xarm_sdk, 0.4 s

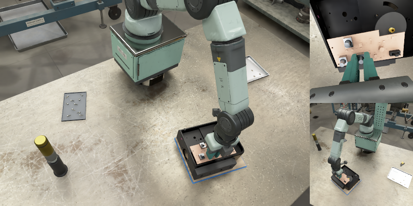R 528 -77 91, 0 0 -100, 29 96 0, 15. Camera 662 -489 829, -46 40 -80, 57 82 8
arm.set_servo_cartesian([527.8, -76.6, 91.0, -180.0, 0.0, 163.0])
arm.set_gripper_position(137)

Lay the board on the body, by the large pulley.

arm.set_servo_cartesian([527.9, -76.9, 85.3, -180.0, -0.1, 163.0])
arm.set_gripper_position(0)
